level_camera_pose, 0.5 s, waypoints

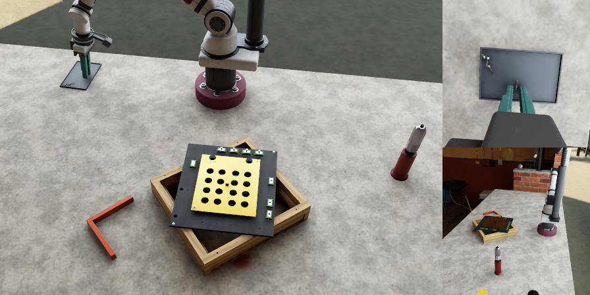R -470 946 1232, -15 99 3, 21 0 98, 11. Camera 966, 0 73 68, 100 0 0
R383736558485599503521500598011

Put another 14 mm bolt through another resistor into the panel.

R382738558485599503521500598011
